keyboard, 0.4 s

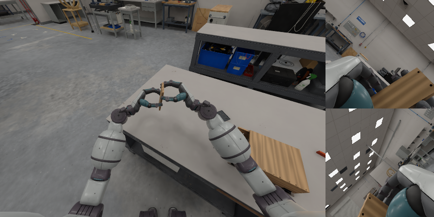R 7 396 452, -100 -1 -1, 0 -26 97, 56, tips 21 18 153, 30 95 155, 6 96 155. L -20 465 470, 99 10 6, 3 26 -96, 59, tips 21 -17 153, 30 -97 155, 6 -97 154. Base. Head 0 50. Camera 705, 0 77 64, 100 0 0

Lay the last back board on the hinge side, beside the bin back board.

R> thumb -1 -19 2 index 0 12 1 middle 0 7 1 L> x17 thumb 1 -19 -2 index 1 14 -1 middle 0 4 -1
